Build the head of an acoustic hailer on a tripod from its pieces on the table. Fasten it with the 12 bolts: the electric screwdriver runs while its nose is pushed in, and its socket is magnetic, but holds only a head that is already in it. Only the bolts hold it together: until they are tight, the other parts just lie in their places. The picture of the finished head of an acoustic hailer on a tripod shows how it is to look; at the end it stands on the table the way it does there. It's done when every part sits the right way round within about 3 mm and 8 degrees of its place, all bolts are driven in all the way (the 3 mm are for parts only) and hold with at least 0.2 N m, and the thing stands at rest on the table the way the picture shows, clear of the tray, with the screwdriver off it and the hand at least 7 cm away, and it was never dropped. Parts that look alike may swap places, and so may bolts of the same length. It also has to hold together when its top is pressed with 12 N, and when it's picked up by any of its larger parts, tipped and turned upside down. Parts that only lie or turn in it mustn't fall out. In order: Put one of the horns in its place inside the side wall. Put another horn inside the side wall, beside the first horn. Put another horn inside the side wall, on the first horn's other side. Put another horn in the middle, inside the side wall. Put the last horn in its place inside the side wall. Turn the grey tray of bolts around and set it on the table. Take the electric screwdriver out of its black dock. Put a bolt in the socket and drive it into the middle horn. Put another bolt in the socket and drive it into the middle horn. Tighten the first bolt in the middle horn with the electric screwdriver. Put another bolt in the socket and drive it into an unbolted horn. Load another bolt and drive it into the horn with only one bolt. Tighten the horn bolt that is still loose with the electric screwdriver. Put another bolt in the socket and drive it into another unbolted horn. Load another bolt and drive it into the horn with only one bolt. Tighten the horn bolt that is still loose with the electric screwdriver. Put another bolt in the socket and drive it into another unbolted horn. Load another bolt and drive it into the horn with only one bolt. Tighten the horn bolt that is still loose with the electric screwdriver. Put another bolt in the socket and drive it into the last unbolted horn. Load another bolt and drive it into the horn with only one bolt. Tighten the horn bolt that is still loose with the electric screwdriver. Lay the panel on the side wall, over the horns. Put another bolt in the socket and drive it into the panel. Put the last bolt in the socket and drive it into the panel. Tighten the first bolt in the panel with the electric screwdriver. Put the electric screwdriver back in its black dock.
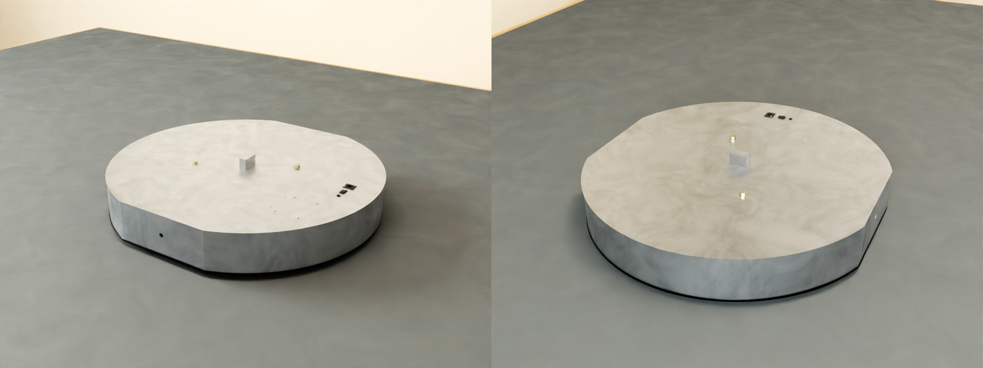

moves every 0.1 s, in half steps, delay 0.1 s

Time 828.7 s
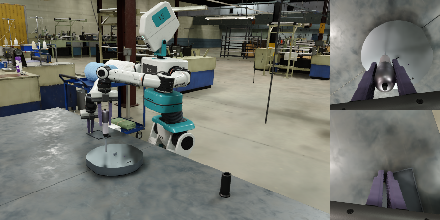C516 R381663676485594531590501543009e396579727 L429614574499600498595501532036e503556566

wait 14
R502504499
R502502499 L501500497
L502500496
R502506499
hold
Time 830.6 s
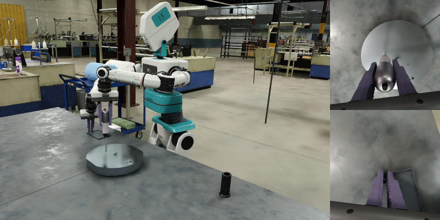C516 R381663676485594531590500543009e396579727 L430614574499600499595501533036e504556566

L497500502
hold
hold
hold
